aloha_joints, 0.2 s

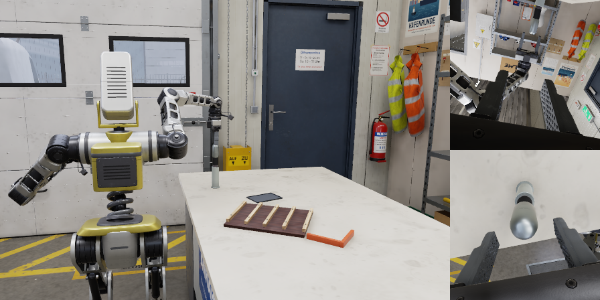R joints 129 -7 114 80 -132 -82 -151, 436 -451 1008, 0 0 -100, -100 0 0, 66. L joints 26 41 -21 111 -53 61 118, 399 73 971, 0 -100 1, 100 0 0, 40. Torso joints 307. Base. Camera -1422 -129 1301, 97 -19 -17, -20 -98 0
[0.445, 0.710, -0.373, 1.929, -0.932, 1.058, 2.059, 0.36, 2.256, -0.115, 1.995, 1.391, -2.302, -1.434, -2.641, 0.60, 0.307, 0.000, 0.000, 0.000]

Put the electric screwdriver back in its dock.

[0.447, 0.711, -0.374, 1.929, -0.933, 1.058, 2.062, 0.36, 2.304, -0.101, 1.980, 1.318, -2.350, -1.510, -2.604, 0.63, 0.307, 0.000, 0.000, 0.000]
